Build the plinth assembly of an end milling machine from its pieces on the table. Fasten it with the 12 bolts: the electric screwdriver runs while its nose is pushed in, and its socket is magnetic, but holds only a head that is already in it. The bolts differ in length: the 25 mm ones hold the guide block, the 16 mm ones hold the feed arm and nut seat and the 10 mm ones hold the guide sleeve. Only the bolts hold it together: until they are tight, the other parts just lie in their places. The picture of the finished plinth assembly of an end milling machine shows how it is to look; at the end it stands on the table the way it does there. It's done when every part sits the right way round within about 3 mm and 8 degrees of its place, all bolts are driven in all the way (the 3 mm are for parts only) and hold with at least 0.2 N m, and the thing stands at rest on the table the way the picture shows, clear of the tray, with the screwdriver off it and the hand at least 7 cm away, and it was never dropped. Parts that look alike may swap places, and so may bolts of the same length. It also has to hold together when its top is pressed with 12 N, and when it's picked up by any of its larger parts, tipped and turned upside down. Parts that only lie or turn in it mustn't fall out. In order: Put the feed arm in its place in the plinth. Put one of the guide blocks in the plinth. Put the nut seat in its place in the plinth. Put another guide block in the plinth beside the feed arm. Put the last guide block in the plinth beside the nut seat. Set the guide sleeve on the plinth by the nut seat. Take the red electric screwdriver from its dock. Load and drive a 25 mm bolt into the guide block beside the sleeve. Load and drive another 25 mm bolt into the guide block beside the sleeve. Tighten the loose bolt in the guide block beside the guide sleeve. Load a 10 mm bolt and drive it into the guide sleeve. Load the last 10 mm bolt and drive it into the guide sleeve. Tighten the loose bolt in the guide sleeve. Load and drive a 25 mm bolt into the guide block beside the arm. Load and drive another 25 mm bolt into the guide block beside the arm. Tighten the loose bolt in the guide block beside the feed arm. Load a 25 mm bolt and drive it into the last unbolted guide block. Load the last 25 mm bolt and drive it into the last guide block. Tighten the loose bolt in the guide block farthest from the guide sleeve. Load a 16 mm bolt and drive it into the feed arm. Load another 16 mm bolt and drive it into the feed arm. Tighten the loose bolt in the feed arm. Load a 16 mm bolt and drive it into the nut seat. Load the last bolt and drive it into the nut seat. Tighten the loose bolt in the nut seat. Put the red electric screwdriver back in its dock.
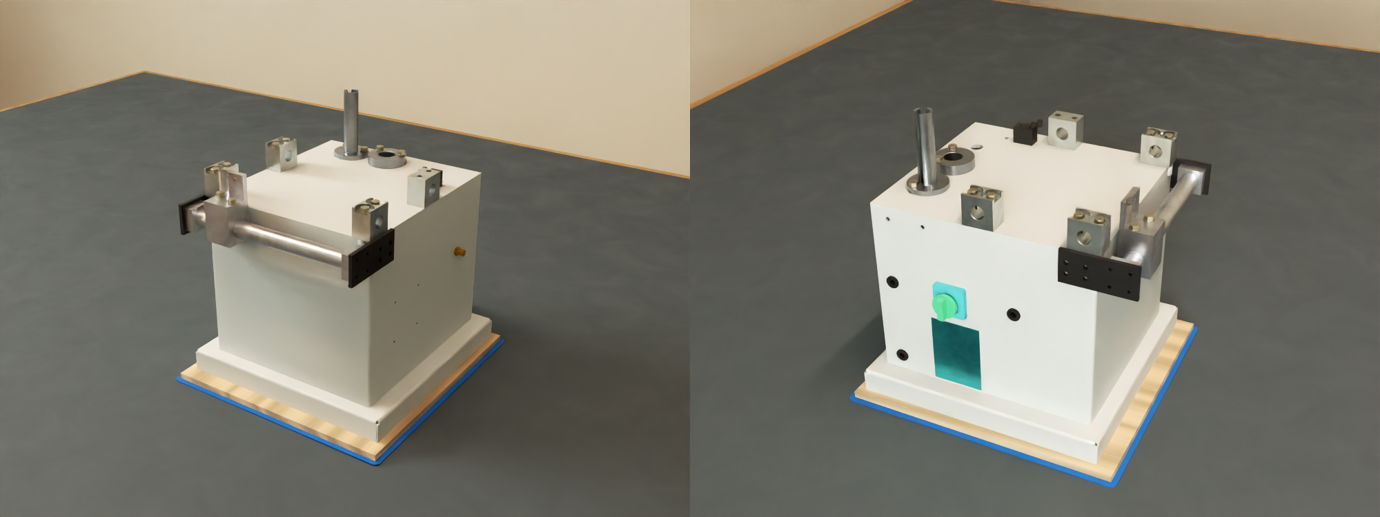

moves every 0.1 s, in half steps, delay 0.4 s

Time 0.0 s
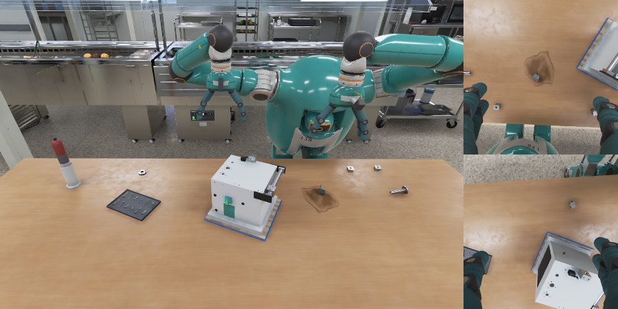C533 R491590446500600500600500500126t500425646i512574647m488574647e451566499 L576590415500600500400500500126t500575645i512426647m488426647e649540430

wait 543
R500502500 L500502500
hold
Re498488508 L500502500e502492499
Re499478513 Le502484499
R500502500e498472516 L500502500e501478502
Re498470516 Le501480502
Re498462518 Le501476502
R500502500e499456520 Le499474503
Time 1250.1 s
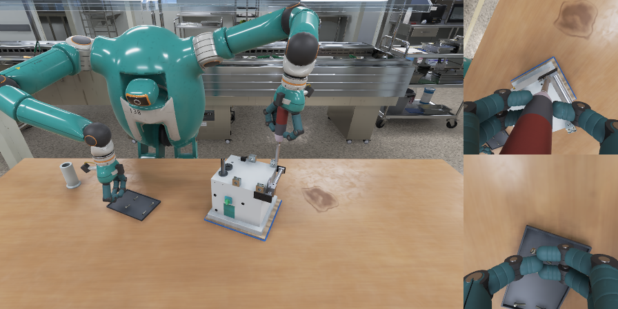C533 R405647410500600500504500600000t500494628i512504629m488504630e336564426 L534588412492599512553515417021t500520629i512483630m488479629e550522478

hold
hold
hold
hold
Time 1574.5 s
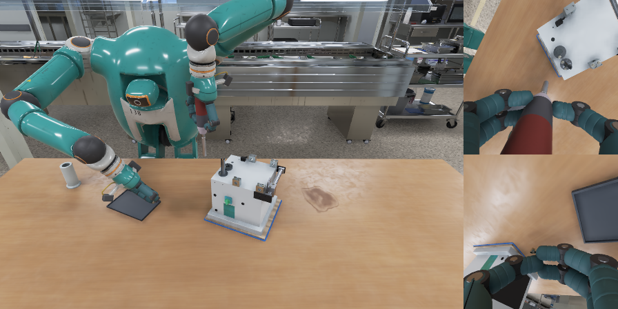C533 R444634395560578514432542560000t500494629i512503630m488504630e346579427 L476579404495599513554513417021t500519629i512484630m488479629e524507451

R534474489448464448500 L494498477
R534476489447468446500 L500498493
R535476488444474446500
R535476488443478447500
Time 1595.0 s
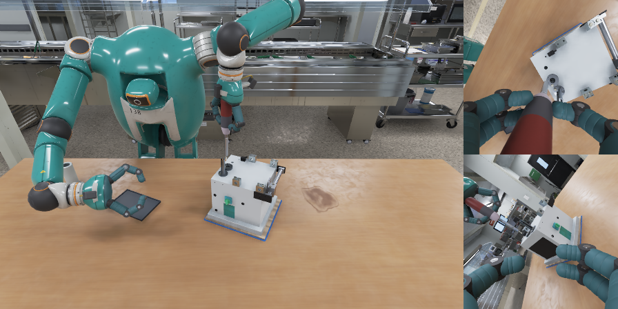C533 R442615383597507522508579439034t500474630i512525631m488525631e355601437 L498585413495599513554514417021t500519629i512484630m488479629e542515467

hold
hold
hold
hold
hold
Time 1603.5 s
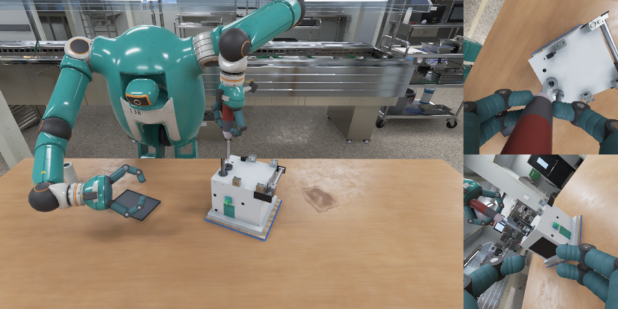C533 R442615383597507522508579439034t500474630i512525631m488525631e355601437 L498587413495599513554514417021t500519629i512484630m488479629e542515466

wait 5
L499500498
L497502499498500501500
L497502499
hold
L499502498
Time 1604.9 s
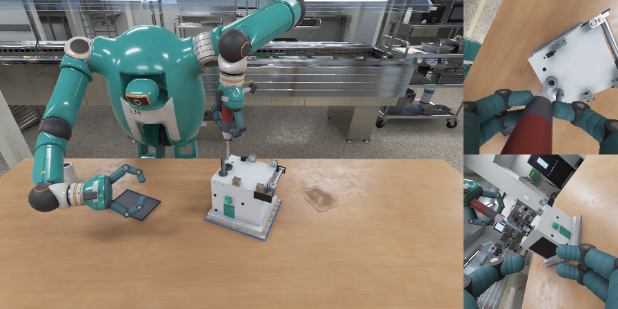C533 R442615383597507522508579439034t500474630i512525631m488525631e355601437 L497587413494599513554514417021t500519629i512484630m488479629e542515466

L501510502t500489494
L502498499
L502498499m500511495
hold
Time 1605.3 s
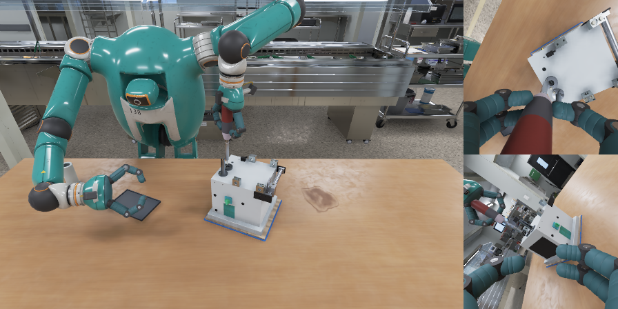C533 R442615383597507522508579439034t500474630i512525631m488525631e355601437 L497588413494599512554514417021t500519628i512484630m488479629e542515466

hold
hold
hold
hold
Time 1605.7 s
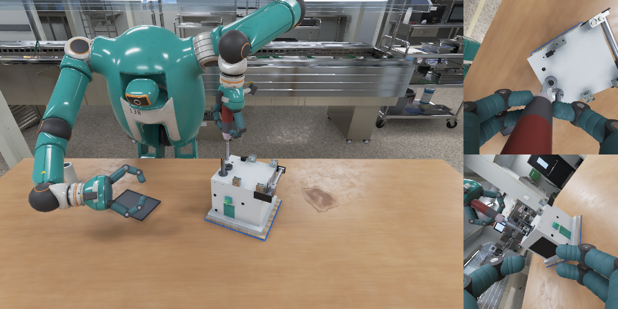C533 R442615383597507522508579439034t500474630i512525631m488525631e355601437 L497588413494599513554514417021t500519628i512484630m488479629e542515466

hold
hold
hold
hold
hold
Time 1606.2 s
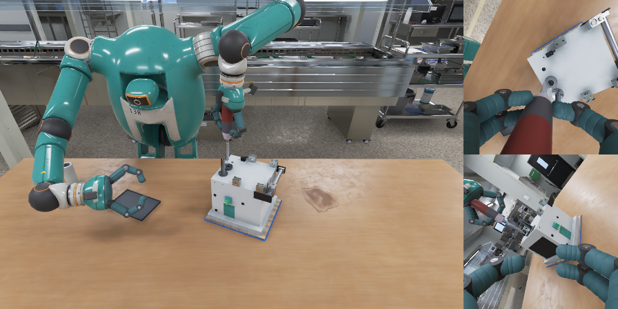C533 R442615383597507522508579439034t500474630i512525631m488525631e355601437 L497588413494599512554514417021t500519628i512484630m488479629e542515466

hold
hold
hold
hold
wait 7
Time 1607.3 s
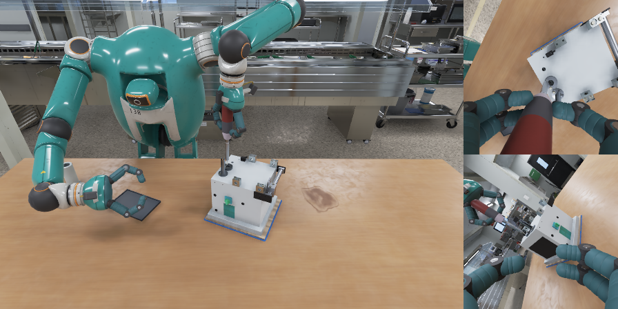C533 R442615383597507522508579439034t500474630i512525631m488525631e355601437 L497588413494599512554514417021t500519628i512484630m488479629e542515466

hold
hold
hold
hold
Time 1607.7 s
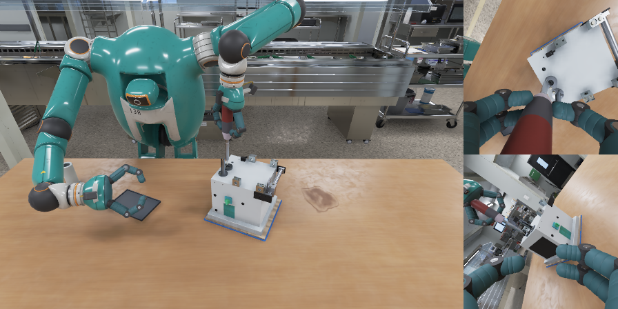C533 R442615383597507522508579439034t500474630i512525631m488525631e355601437 L497588413494599512554514417021t500519628i512484630m488479629e542515466

hold
hold
hold
hold
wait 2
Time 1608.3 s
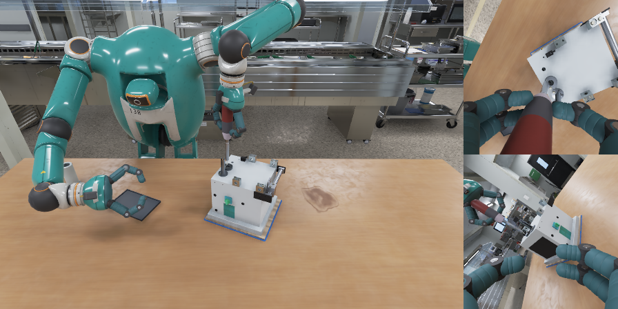C533 R442615383597507522508579439034t500474630i512525631m488525631e355601437 L497588413494599512554514417021t500519628i512484630m488479629e542515466

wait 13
L503502501
L504498502
L504496502
L501494502
hold
L500498500
L500502500
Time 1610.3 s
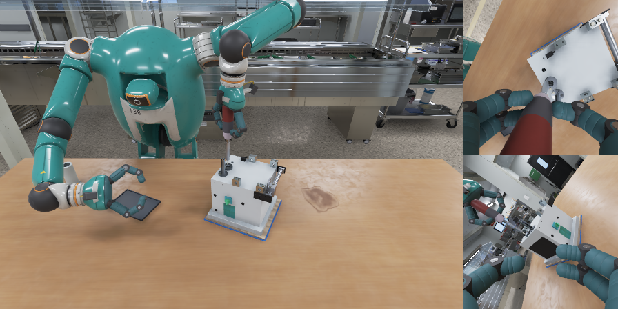C533 R442615383597507522508579439034t500474630i512525631m488525631e355601437 L498587413494599513554514417021t500519628i512484630m488479629e542516467

hold
L500502500
L500504500
L500506500
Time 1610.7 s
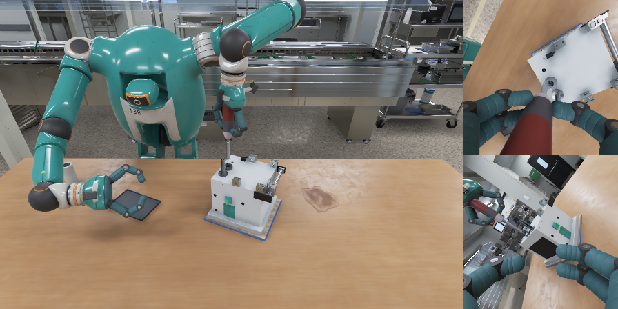C533 R442615383597507522508579439034t500474630i512525631m488525631e355601437 L498587413494599513554514417021t500519628i512484630m488479629e542515467

L500508500
L500508500
L500506500
hold
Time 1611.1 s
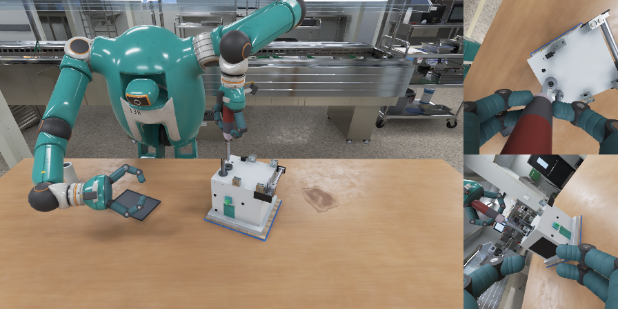C533 R442615383597507522508579439034t500474630i512525631m488525631e355601437 L498588413494599513554514417021t500519628i512484630m488479629e542516466

L500500500
L501500497
L502500499
L504500499
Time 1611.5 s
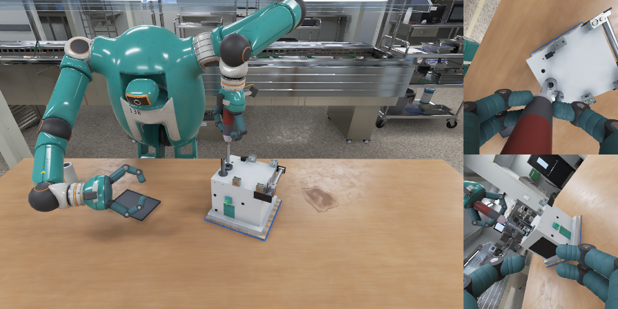C533 R442615383597507522508579439034t500474630i512525631m488525631e355601437 L498590413494599513554514417021t500519628i512484630m488479629e542516466

L503500501
L501500502
L497500502
L496500501
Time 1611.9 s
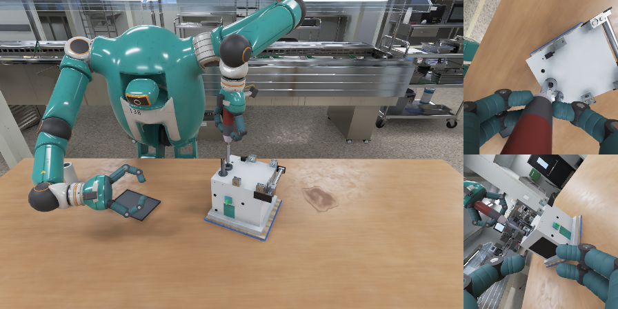C533 R442615383597507522508579439034t500474630i512525631m488525631e355601437 L498590413494599513554514417021t500519628i512484630m488479629e542516466

L497500499
L501500497
L503500498
L504500499
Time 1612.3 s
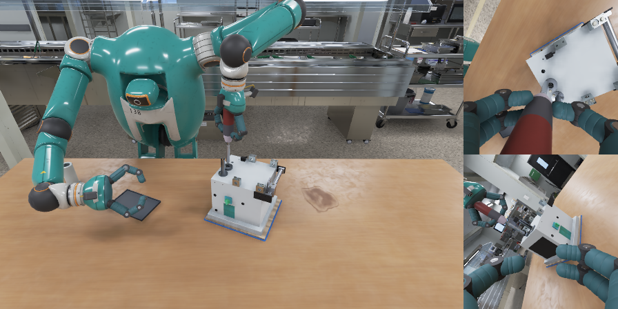C533 R442615383597507522508579439034t500474630i512525631m488525631e355601437 L498590413494599513554514417021t500519628i512484630m488479629e542516466

L503502501
L500502500
L498502501
hold
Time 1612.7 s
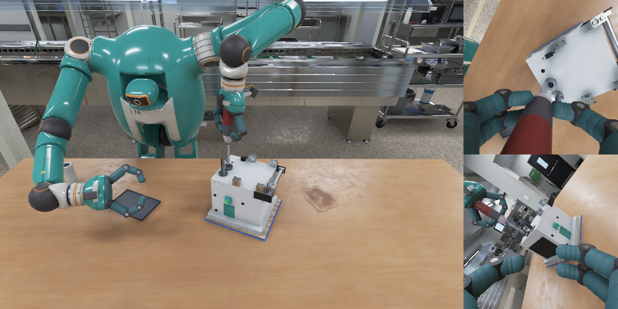C533 R442615383597507522508579439034t500474630i512525631m488525631e355601437 L498590413494599513554514417021t500519628i512484630m488479629e542516466

hold
hold
hold
hold
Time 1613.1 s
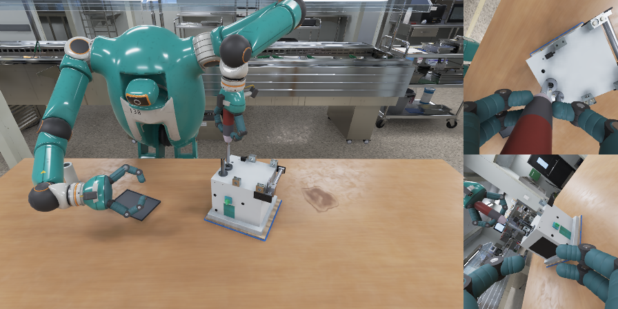C533 R442615383597507522508579439034t500474630i512525631m488525631e355601437 L498590413494599513554514417021t500519628i512484630m488479629e542516466

hold
hold
hold
hold
hold
hold
hold
hold
hold
hold
hold
hold
hold
Li500510494
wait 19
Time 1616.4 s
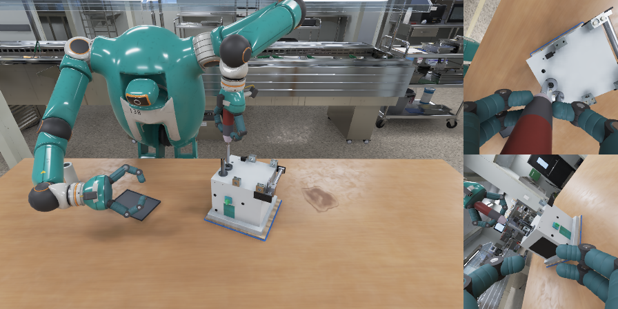C533 R442615383597507522508579439034t500474630i512525631m488525631e355601437 L498590413494599513554514417021t500519628i512484630m488479629e542516466

hold
hold
hold
hold
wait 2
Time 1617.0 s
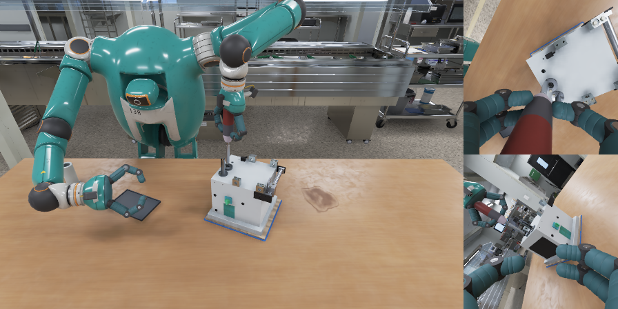C533 R442615383597507522508579439034t500474630i512525631m488525631e355601437 L498590413494599513554514417021t500519628i512484630m488479629e542516466

L502504499
L502506499
hold
L500508500i500510495
hold
L500508500
L501510502
L503510501
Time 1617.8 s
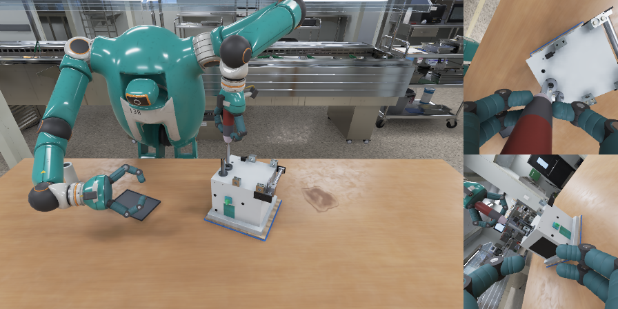C533 R442615383597507522508579439034t500474630i512525631m488525631e355601437 L498590413494599513554514417021t500519628i512484630m488479629e542517466

hold
L502508499
L500508500
hold
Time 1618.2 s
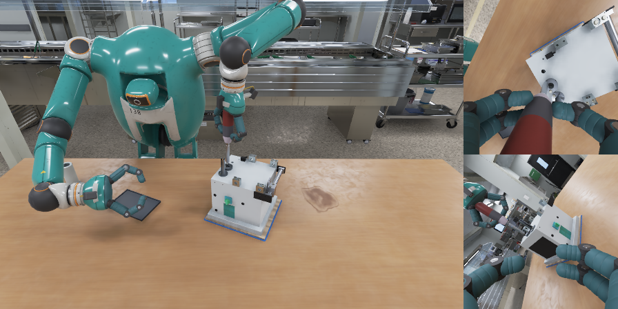C533 R442615383597507522508579439034t500474630i512525631m488525631e355601437 L498591413494599512554514417021t500519628i512484630m488479629e542517466

hold
hold
hold
hold
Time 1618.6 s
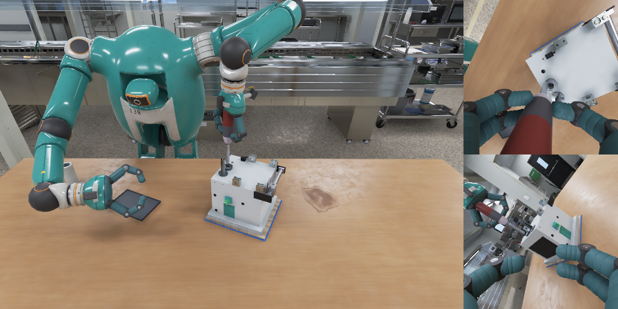C533 R442615383597507522508579439034t500474630i512525631m488525631e355601437 L498591413494599513554514417021t500519628i512484630m488479629e543517466

hold
hold
L500508500
hold
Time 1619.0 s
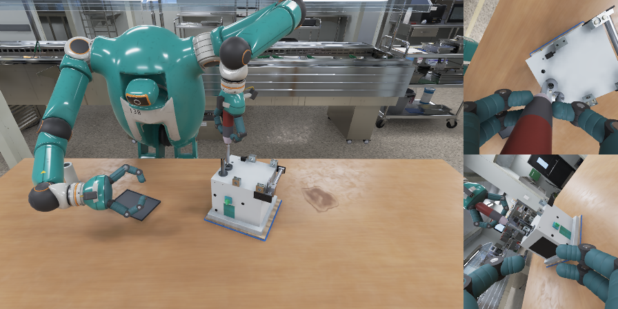C533 R442615383597507522508579439034t500474630i512525631m488525631e355601437 L498591413494599512554514417021t500519628i512484630m488479629e543517466

L502508499
L502508499
hold
hold
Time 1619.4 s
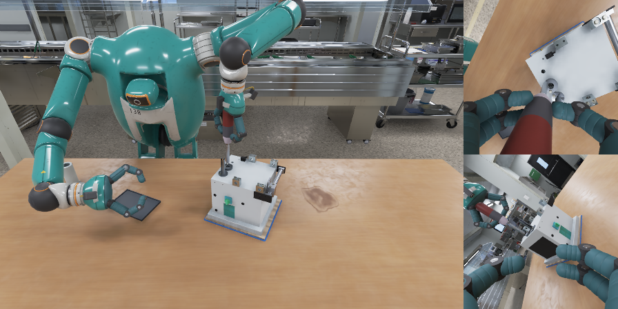C533 R442615383597507522508579439034t500474630i512525631m488525631e355601437 L498591413494599512554514417021t500519628i512484630m488479629e542517466

hold
hold
L502508499
hold
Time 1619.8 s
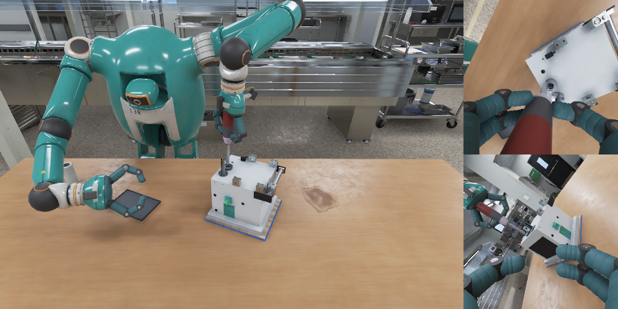C533 R442615383597507522508579439034t500474630i512525631m488525631e355601437 L498591413494599513554514417021t500519628i512484630m488479629e542517466

hold
L500508500499502498500t500489495
hold
L502508499
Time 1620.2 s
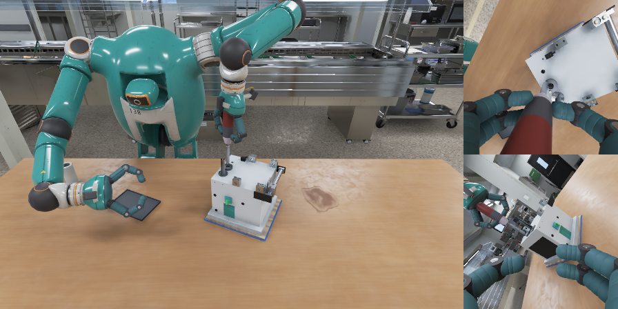C533 R442615383597507522508579439034t500474630i512525631m488525631e355601437 L498591413494599513554514417021t500519628i512484630m488479629e542517466

hold
hold
hold
hold
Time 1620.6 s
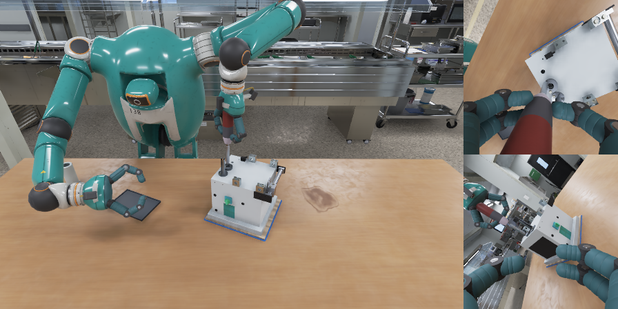C533 R442615383597507522508579439034t500474630i512525631m488525631e355601437 L498592413494599512553513417021t500519628i512484630m488479629e542517466

L503508501
hold
L503510498
hold
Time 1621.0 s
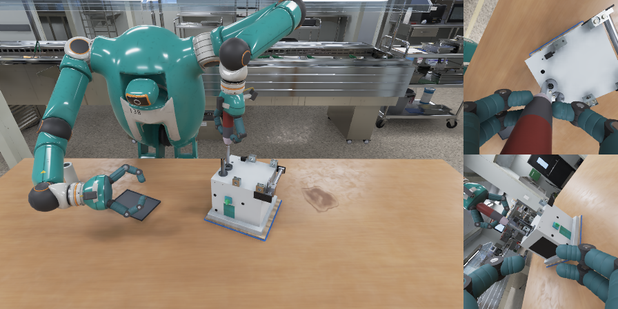C533 R442615383597507522508579439034t500474630i512525631m488525631e355601437 L498592413494599512553514417021t500519628i512484630m488479629e542517466

L502508499
hold
hold
Lm500512494
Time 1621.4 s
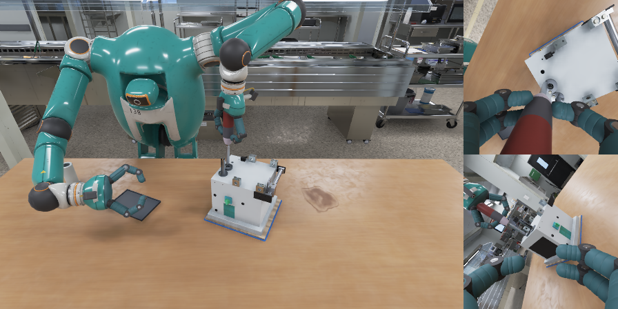C533 R442615383597507522508579439034t500474630i512525631m488525631e355601437 L498592413494599512553514416021t500519628i512483630m488479629e542517466

hold
hold
hold
L500508500
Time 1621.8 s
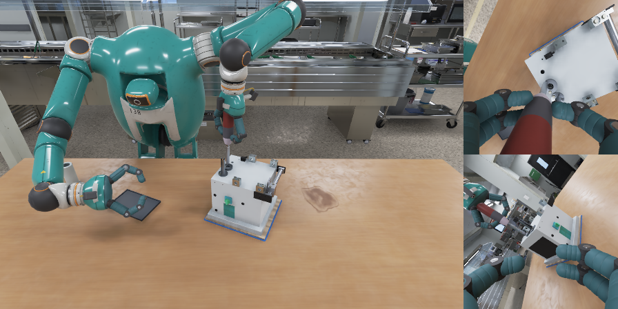C533 R442615383597507522508579439034t500474630i512525631m488525631e355601437 L498592413494599512553514417021t500519628i512484630m488479629e542517466

hold
hold
L502508499
hold
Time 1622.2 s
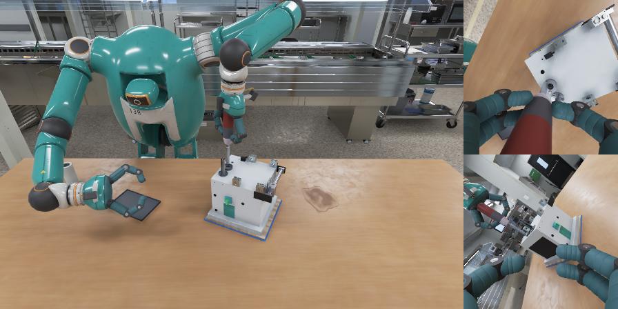C533 R442615383597507522508579439034t500474630i512525631m488525631e355601437 L498592413494599512553513417021t500519628i512484630m488479629e542517466

hold
hold
L502508499
hold
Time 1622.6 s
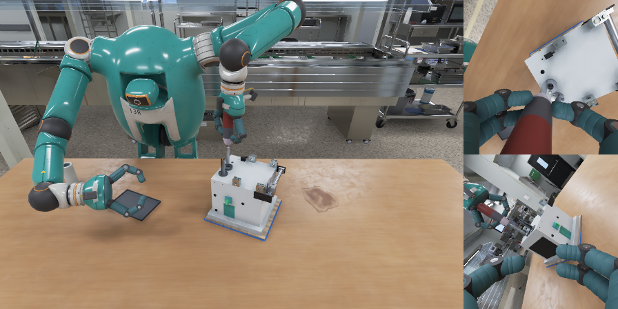C533 R442615383597507522508579439034t500474630i512525631m488525631e355601437 L498592413495599512553513417021t500519628i512484630m488479629e542517465

hold
L502508499
hold
hold
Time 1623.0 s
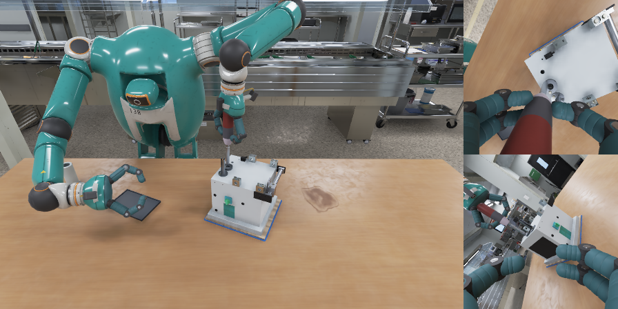C533 R442615383597507522508579439034t500474630i512525631m488525631e355601437 L498592413494599512553513417021t500519628i512484630m488479629e542517465

L502508499
hold
Li500511494
hold
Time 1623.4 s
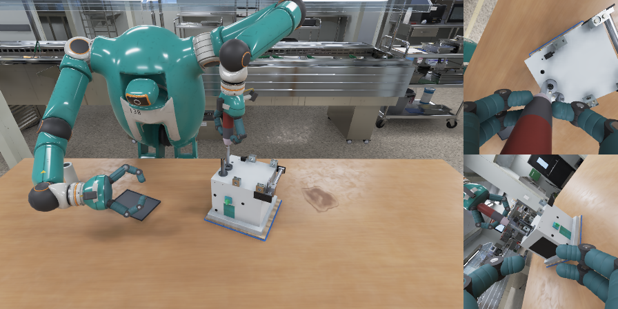C533 R442615383597507522508579439034t500474630i512525631m488525631e355601437 L498592413494599512553514417021t500519628i512483630m488479629e542517465

hold
hold
hold
hold
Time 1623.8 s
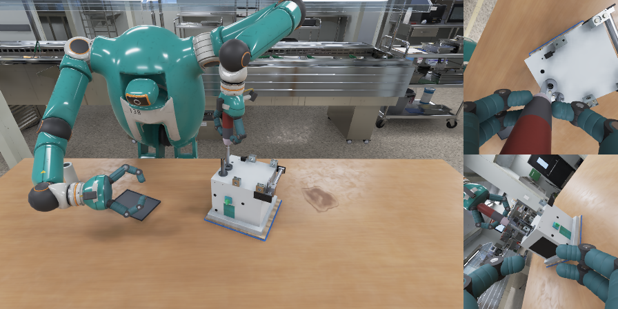C533 R442615383597507522508579439034t500474630i512525631m488525631e355601437 L498592413494599512554513417021t500519628i512483630m488479629e542517465

hold
hold
hold
hold
hold
hold
hold
hold
hold
hold
hold
hold
hold
hold
Lm500512495
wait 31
L503502501
L503490501
L501484502
L501484502t500489494
L499484496
L495492489
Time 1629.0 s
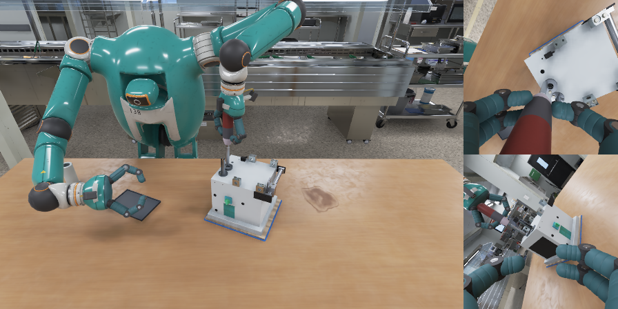C533 R442615383597507522508579439034t500474630i512525631m488525631e355601437 L498592413494599512553513416021t500519629i512483630m488479629e543517466

L492498484
L492500484
L491500487
L492500488
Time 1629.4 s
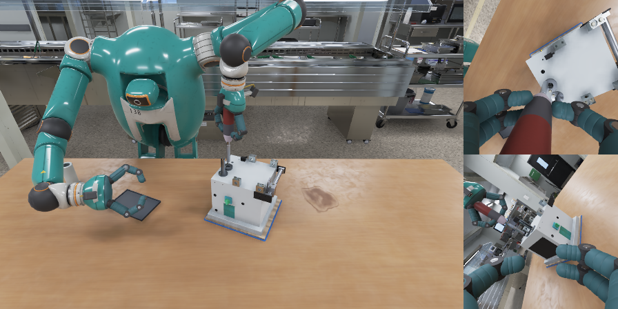C533 R442615383597507522508579439034t500474630i512525631m488525631e355601437 L498589412495599512553513416021t500519629i512483630m488479629e542516465

L494500492
hold
hold
hold
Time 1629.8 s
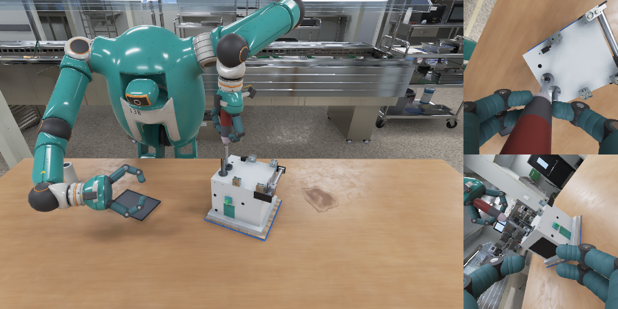C533 R442615383597507522508579439034t500474630i512525631m488525631e355601437 L496589410495599512553513416021t500519629i512483630m488479629e540516463

hold
hold
hold
hold
hold
L500498500
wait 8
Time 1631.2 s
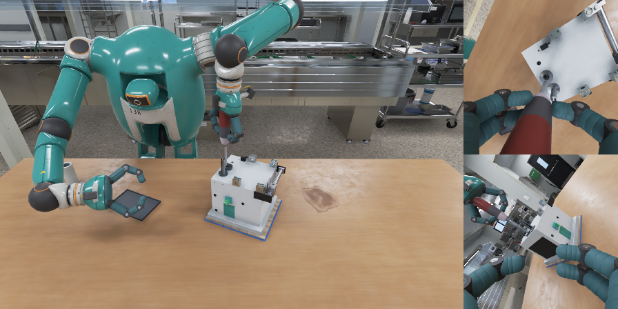C533 R442615383597507522508579439034t500474630i512525631m488525631e355601437 L496589409495599512553513416021t500519629i512483630m488479629e540516462

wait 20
Lt500489493
hold
hold
hold
hold
Li500510495
hold
hold
hold
hold
hold
hold
L500500500
L499502498
L499504498
hold
L500502500
hold
L500502500e494494499
Re500500500 L500502500
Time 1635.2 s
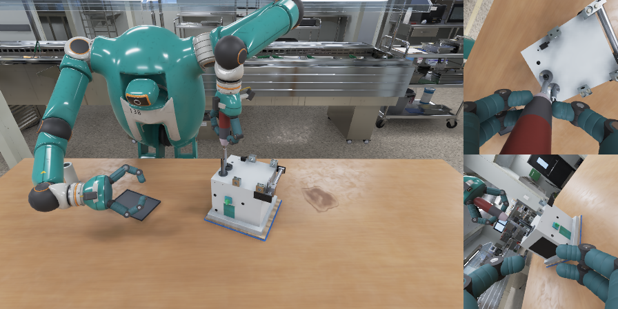C533 R442615383597507522508579439034t500474630i512525631m488525631e355601437 L496590408495599512553513416021t500519629i512483630m488479629e540516462

L500502500e498500497
L502502499t500489494
L503510501502500499500
L500506500
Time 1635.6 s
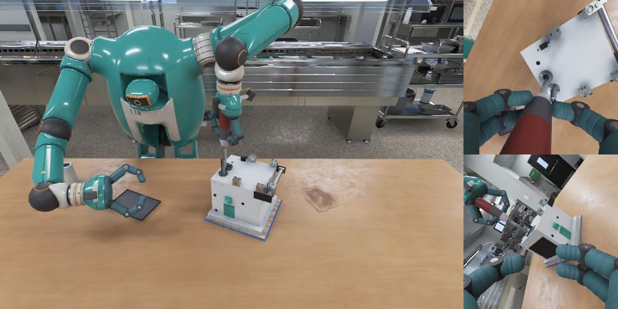C533 R442616383597507522507579440034t500474630i512525631m488525631e354602437 L496591408495599513553513417021t500519628i512483630m488479629e539515461

L502508499
hold
hold
hold
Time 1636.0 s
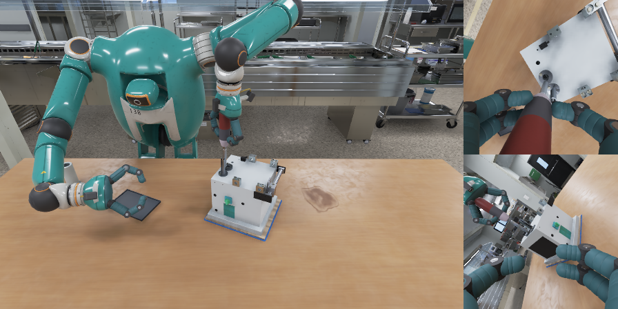C533 R442615383597507522508579439034t500474630i512525631m488525631e355601437 L496591408495599513553513416021t500519628i512483630m488479629e539515461

L502506499
L503508501
L502510499
L502510499
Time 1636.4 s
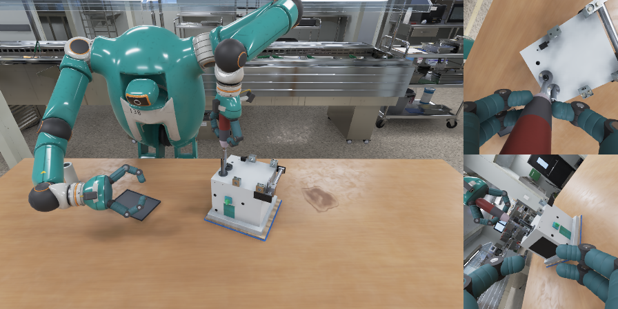C533 R442615383597507522508579439034t500474630i512525631m488525631e355601437 L496591408495599513553514416021t500519628i512483630m488479629e539516461

hold
hold
L502508499
hold
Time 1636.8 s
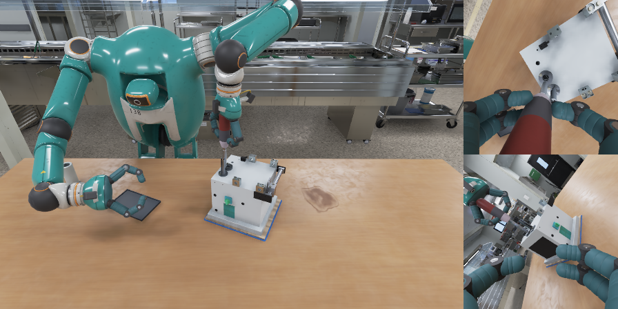C533 R442615383597507522508579439034t500474630i512525631m488525631e355601437 L496592408495599513553514416021t500519628i512483630m488478629e539516461

Li500511494
L502508499
hold
L500508500
